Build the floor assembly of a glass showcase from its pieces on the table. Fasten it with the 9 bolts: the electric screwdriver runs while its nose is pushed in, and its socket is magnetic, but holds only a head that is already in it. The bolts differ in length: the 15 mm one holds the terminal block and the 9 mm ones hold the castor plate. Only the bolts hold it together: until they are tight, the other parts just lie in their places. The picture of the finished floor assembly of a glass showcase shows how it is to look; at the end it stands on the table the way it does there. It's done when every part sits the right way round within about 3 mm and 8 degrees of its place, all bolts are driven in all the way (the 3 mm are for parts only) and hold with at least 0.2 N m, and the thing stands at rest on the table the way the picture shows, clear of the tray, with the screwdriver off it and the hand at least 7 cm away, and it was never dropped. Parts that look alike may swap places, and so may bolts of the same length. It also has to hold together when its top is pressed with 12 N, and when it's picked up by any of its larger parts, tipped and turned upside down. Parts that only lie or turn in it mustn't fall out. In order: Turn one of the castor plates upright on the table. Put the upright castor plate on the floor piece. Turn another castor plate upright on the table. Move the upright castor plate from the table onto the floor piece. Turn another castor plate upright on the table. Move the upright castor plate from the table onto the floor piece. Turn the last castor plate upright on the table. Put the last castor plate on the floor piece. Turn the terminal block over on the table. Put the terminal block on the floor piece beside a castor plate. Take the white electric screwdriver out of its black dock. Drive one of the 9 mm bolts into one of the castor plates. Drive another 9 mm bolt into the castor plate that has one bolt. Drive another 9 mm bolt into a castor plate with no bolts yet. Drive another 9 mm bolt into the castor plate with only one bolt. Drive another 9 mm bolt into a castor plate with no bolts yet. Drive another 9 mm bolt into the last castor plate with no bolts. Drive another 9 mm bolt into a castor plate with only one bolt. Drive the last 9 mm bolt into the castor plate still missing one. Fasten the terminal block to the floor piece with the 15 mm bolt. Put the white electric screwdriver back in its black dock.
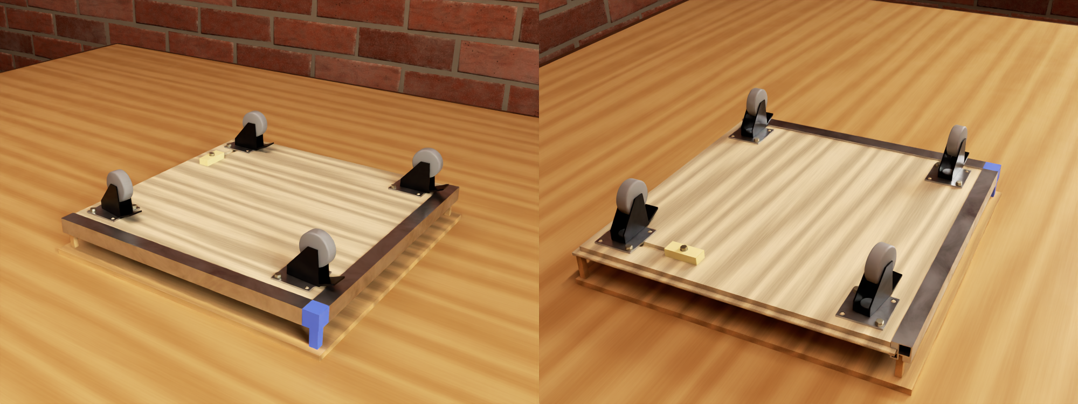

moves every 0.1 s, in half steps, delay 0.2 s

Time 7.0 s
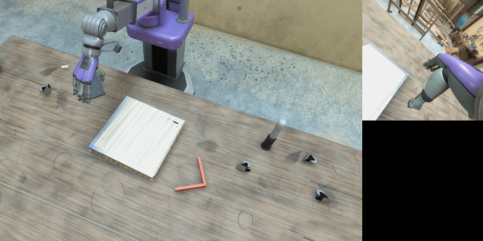C558 R431705410500600500465500406093t515490622i521603619m504605623r487605619l472601598e442665460

R500498502
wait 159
R498492502
R498484502
R498474504
R500464504
R500454502e500454502
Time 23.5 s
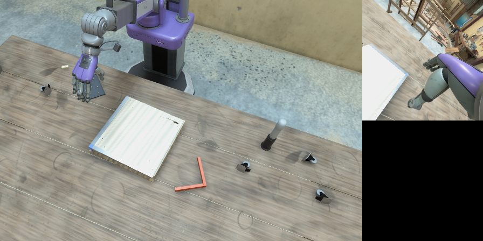C558 R431702410500600500465500406093t515490622i521603619m504605623r487605619l472601598e442662459

R500446502e500444502
R498442502e500438502
R498438502e500434502
R498432502e500426504
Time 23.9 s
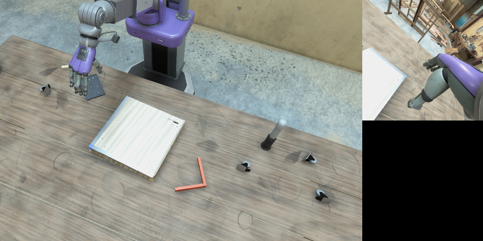C558 R431691410500600500465500406093t515490622i521603619m504605623r487605619l472601598e442652459

R500426502e502422504
R500426502e502418504
R500426502e501416506
R498424502e501414506
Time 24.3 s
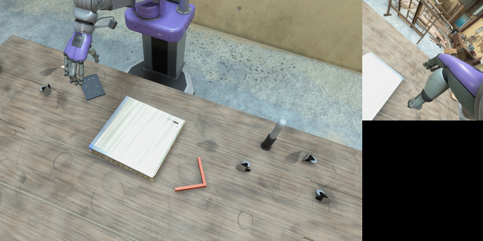C558 R431676410500600500465500406093t515490622i521603619m504605623r487605619l472601598e442637459

R498428502e501416506
R498432502e501418508
R498436502e501422508
R498442502e501428508
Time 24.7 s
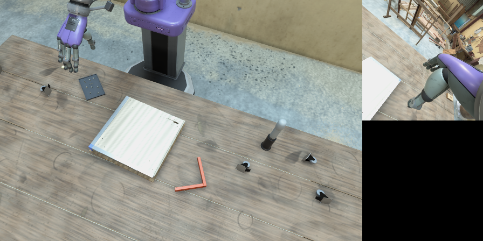C558 R431660410500600500465500406093t515490622i521603619m504605623r487605619l472601598e442622459

R500450502e501434510
R500458502e503442510
R498466502e501450510
R498478502e501462510
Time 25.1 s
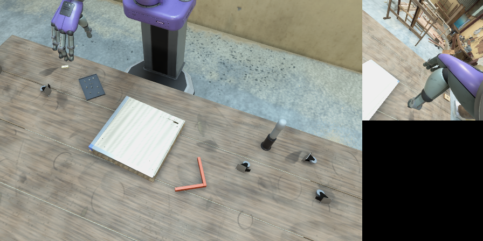C558 R431649410500600500465500406093t515490622i521603619m504605623r487605619l472601598e442611458

R498486502e501472510
Re501482508
Re501486508
R500500504e501490508
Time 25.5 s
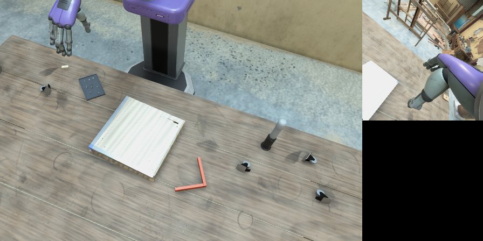C558 R431646410500600500465500406093t515490622i521603619m504605623r487605619l472601598e442607459

hold
hold
hold
hold
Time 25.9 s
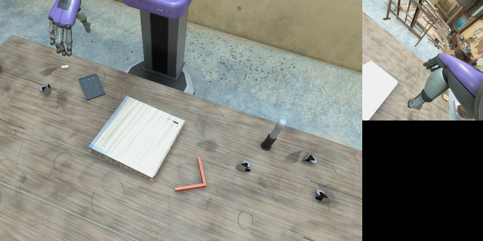C558 R431646410500600500465500406093t515490622i521603619m504605623r487605619l472601598e442607459

hold
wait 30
Ri499500500m500493501r500498501
Ri497500500m500469498r500479503l501492504
Ri495500500m501450485r500454495l502470507
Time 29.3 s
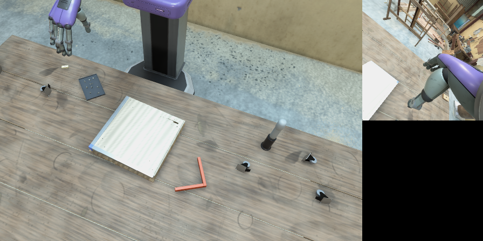C558 R431646410500600500465500406093t515490622i521603619m504604623r487605620l472601598e442607459

Rm502447472r503436471l507443493
Ri497500500m502464472r504451461l509443472
Rr503474465
Rm501494492
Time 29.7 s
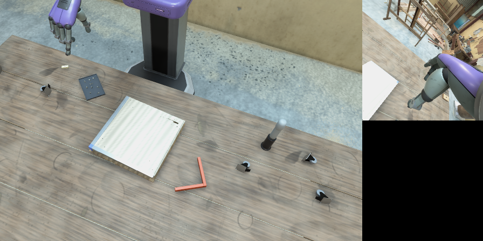C558 R431646410500600500465500406069t515490622i516603619m505544600r490539598l478546595e442607459

Rm500497493
Rm500498494r500499497l502499498
Rt500501500i500499500l502499495
R510508503500500502500t500505500i500496501r500500498
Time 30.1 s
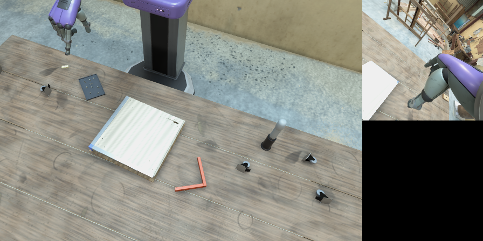C558 R431646410500600500465500406065t515490622i515603619m506537588r491532580l480533576e442607459

R524520504498498504500t500508500i500493502
R545538508497496508500t500510500i500491503
R565552510497494514500t500510500
R575560512497492516500t500511500i500494501
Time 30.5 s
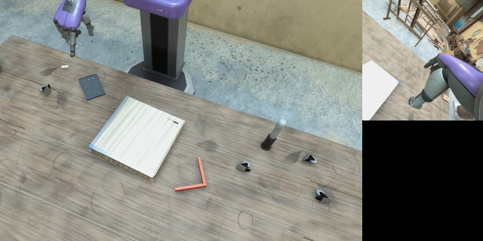C558 R436651410497600499466498406054t515498622i515596621m506537587r491532578l481532571e448612461

R577564513497490516500t500511500i500494501
R577564513497490516500t500510500i500492501
R577566511497488516500t500507500i500492501
R575566510497486514500t500505500i500491501
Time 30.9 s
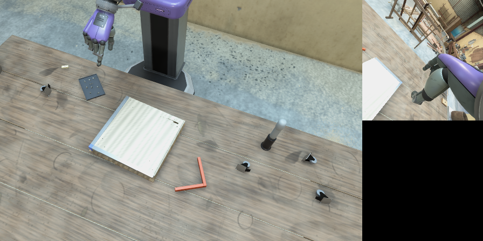C558 R452664412485599497473492404036t515511622i516588622m506537587r491532578l481532571e465625465

R573564510499486514500t500504500i500493500
R577564511499486516500t500498500i500491500m500499499l501500499
R579562511497484516500t501511498i501479498m500498496r500499496l502499497
R579562511497484516500t502527492i503467492m500498496l502499496
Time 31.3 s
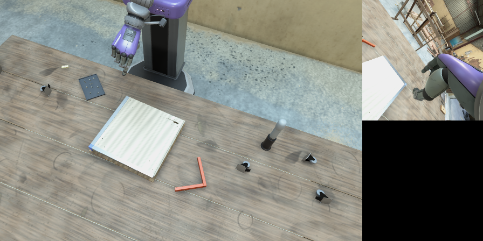C558 R469679414473596493484488402026t515516622i516577623m506536587r491532578l481532571e480639469

R577566511497482516500t500499500i499506500m500501501r500500501l501500501
R578570509497482516500t499490502
R576570508499480514500i498522503
R577568511499480514500l500501501
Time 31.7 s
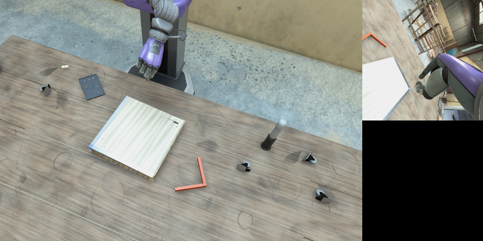C558 R485693415462592487498485401015t515523621i515570622m506536586r491531578l482531570e495654474

R579566513497478514500
R579564517497478514500
R575562516497478514500
R575564514497478514500
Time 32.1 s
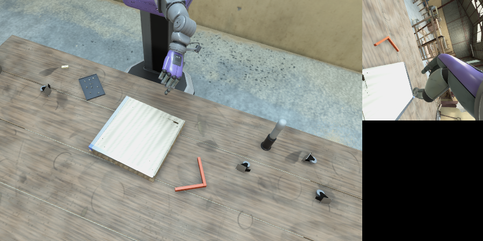C558 R502708417455587479515484402025t515517622i515578623m506537586r491532578l481532570e508667478

R575566512497476514500
R573568512497476514500
R573568514497476514500
R571568512497474512500
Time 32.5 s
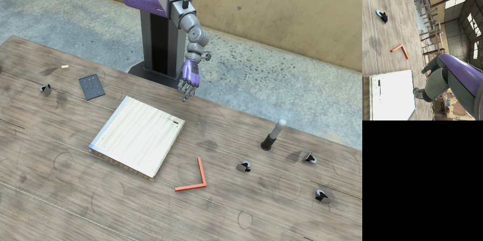C558 R518722419449580468533484407026t515517622i515578623m506537586r491532578l481532570e520681483

R570570508497474512500
R572572508497474510500
R576574508497474510500
R575570510497474510500
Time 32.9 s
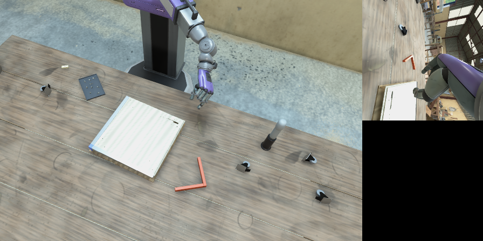C558 R534738420449574457551486415026t515517622i515578623m506537586r491532578l481532570e530696485

R577564511497474510500
R575560512497474508500
R573560512497476508500
R559550511498480506500
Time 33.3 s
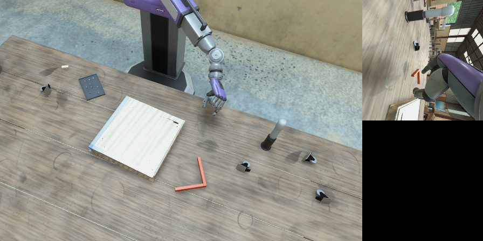C558 R551752422452569445567489427026t515517622i515578623m506537586r491532578l481532570e540709487

R542534506500486502500
R520516502500492500500
hold
hold
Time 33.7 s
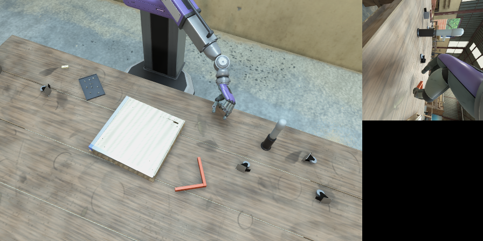C558 R561760423456567440575491435026t515517622i515578623m506537586r491532578l481532570e545717488

hold
hold
hold
B505506500
B515516500
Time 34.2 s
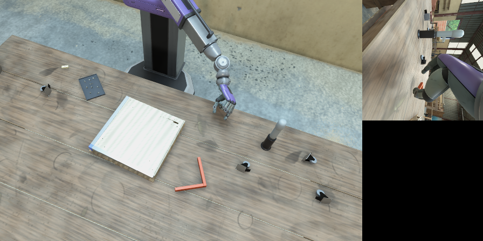C558 R561760423456567440575490435026t515517622i515578623m506537586r491532578l481532570e545717488

B525527501
B532535501
B536539500
B534537500
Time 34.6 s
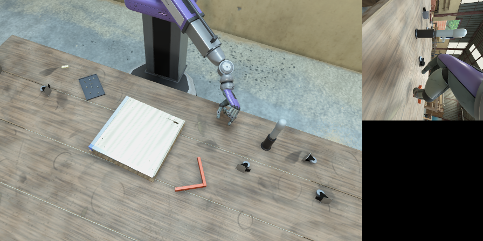C558 R568760410457567439576490435026t515517622i515578623m506537586r491532578l481532570e552717475

B529531501
B520521501
B510510500
hold
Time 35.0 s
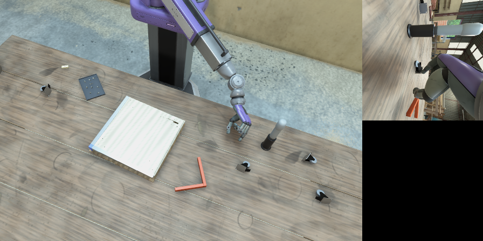C558 R577760394457567440576491435026t515517622i515578623m506537586r491532578l481532570e560717459

hold
hold
hold
R500500500
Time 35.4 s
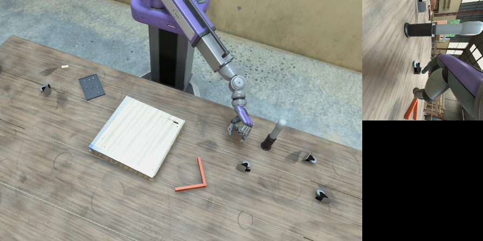C558 R576760393457567439576490435026t515517622i515578623m506537586r491532578l481532570e560717458

hold
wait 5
R503498492
R510498481
R521498462498502498500
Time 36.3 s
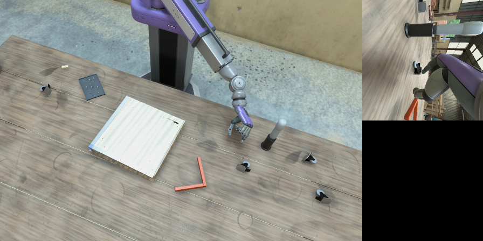C558 R577760393457567439576490435026t515517622i515578623m506537586r491532578l481532570e561717458

R531500444496502498500
R537502437496502498500
R537500437496502498500
R531498446
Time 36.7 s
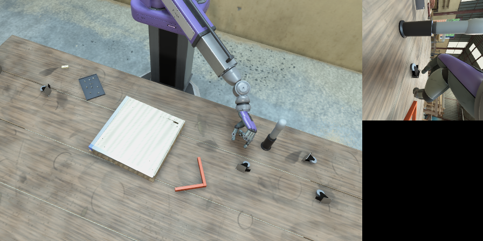C558 R582761384456566439575489434026t515517622i515578623m506537586r491532578l481532570e567719448

R519496463498500498500
R509496483
R502498494
hold
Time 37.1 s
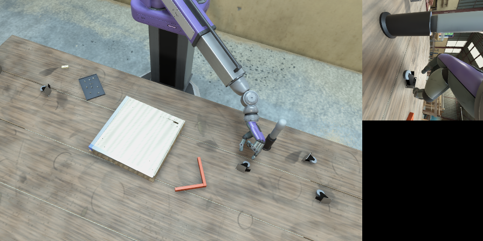C558 R588761374456566439574487434026t515517622i515578623m506537586r491532578l481532570e572720440

R498498502
hold
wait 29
R502504500500498502500
R506512499502498504500
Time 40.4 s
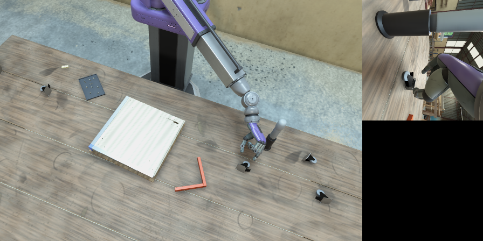C558 R588761373457566439574487434026t515517622i515578623m506537586r491532578l481532570e572720440

R510524495506496504500
R513532491507496507500
R505536488506496504500
R495534486
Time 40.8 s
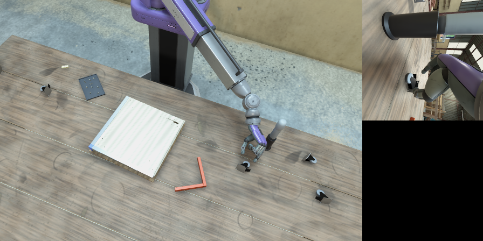C558 R590766372456566440576492435026t515517622i515578623m506537586r491532578l481532570e575723437

R489526485500498500500
R491520489
R493512493500500500500
R494506496
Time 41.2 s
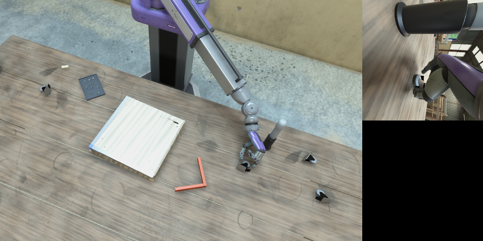C558 R589772369456566440577493436026t515517622i515578623m506537586r491532578l481532570e574728434

hold
hold
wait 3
Rt500503500i500497500
Rt500506500i500494500
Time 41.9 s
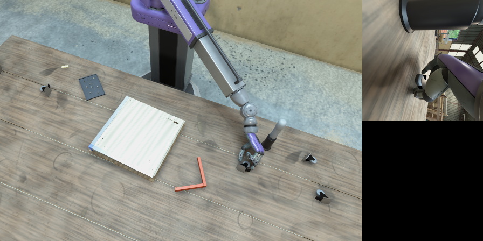C558 R589773368456566440577493436025t515517622i515578623m506537586r491532578l481532570e573729433

hold
Rt500504500
Rt500504500i500497500
Rt500504500
Rt500504500i500497500
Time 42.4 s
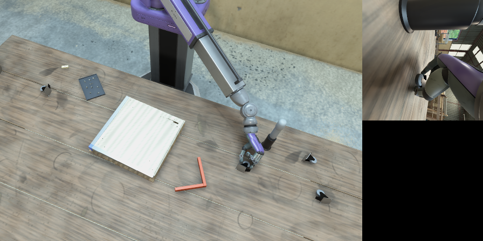C558 R589773368456566440577493436017t515522622i515572623m506537586r491532578l481532570e573729433

Rt500505500i500502500
Rt500501500i500501500
Rt501508498i501491499m500499499r500499498l501500499
Rt501516495i502482497m500498496r500499496l502499496
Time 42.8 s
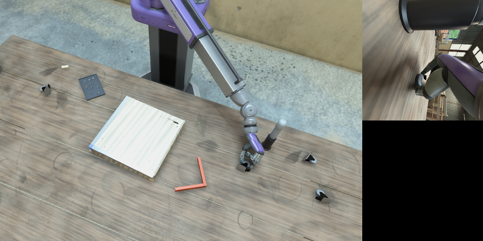C558 R589773368456566440577493436013t515526622i515572623m506537586r491532578l481532570e573729433

Rt502520492i503478495
R498498502m500498496r500499496l502499496
Rt502521492i503478495m500498496r500499496l502500496
Rm500498496r500499496l501499496
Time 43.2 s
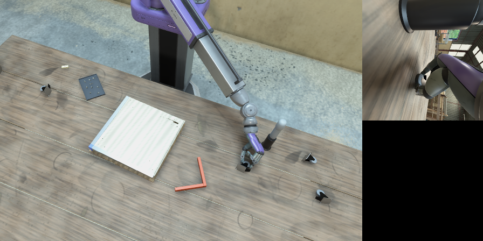C558 R589773368456566440577493436009t515528622i515570623m506535583r491531575l483531567e573729433

R498494500m500499496r500499496l501499496
R498490500t502520493m500499496r500499496l501499496
R498478500m500499496r500499496
R500464502m500499496r500499496
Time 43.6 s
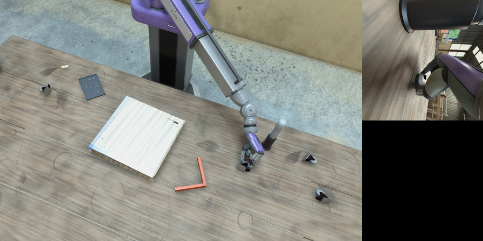C558 R589773368456566440577493436008t515528621i516569623m506533578r492529571l484530561e573729433

R498458502504504494500m500499496r500499496l500501499
R498458498507508489500m500500496r500500496l500501499
R498466496511512483500l500501499
R496476496516516477500m500500497r500500497
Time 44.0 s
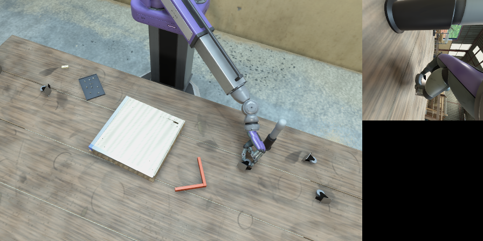C558 R589766368456569442575493435008t515528621i516569623m507532573r492528567l484530558e573721432

R495484494518516473500m500500498r500500497
R493488493520516472500
R493488493520516472500
R493488493518516473500
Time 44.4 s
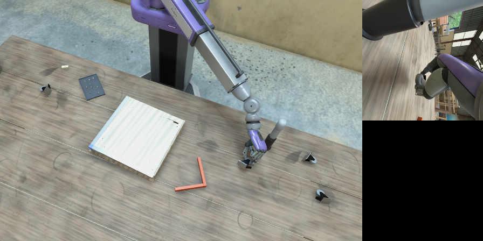C558 R588762367464582456566489426008t515528621i516569623m507532570r492528565l483531557e571714427

R493490493518516473500r500501498
R492490495520516472500
R492490495520514472500
R492492495520514474500
